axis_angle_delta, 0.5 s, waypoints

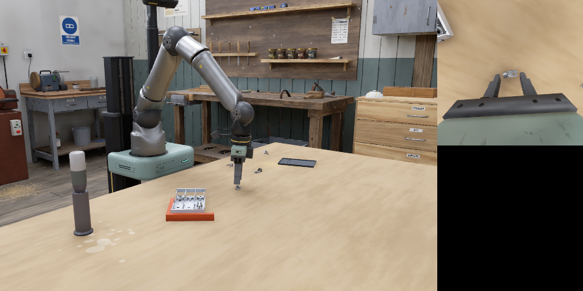R 541 -52 36, -5 -3 -100, -49 87 0, 42. Base. Camera 1265 -1087 430, -60 77 -22, 79 61 0

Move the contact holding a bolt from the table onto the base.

position: 0.1 0.0 -2.4; rotation: -0.31 0.22 -0.92 0.1
base: 0.0 0.0 0.0
